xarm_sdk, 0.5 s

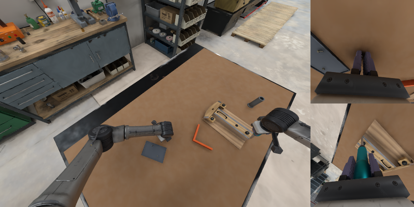R 376 -549 224, 1 -41 -91, -1 91 -41, 34. L 391 -61 19, 0 0 -100, 57 -82 0, 9. Base. Head 0 60. Camera 227 0 764, 50 0 -87, 0 -100 0
right.set_servo_cartesian([375.6, -548.9, 224.1, -156.1, 0.2, -179.4])
right.set_gripper_position(308)
left.set_servo_cartesian([390.7, -61.3, 18.7, 180.0, 0.3, 34.7])
left.set_gripper_position(85)
base.move(0.0, 0.0, 0.0)
head.move(0.1, 59.9)

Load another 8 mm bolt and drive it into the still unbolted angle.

right.set_servo_cartesian([375.8, -549.0, 225.1, -156.0, 0.2, -179.4])
right.set_gripper_position(0)
left.set_servo_cartesian([386.3, -56.6, 27.0, 179.9, 0.2, 6.8])
left.set_gripper_position(148)
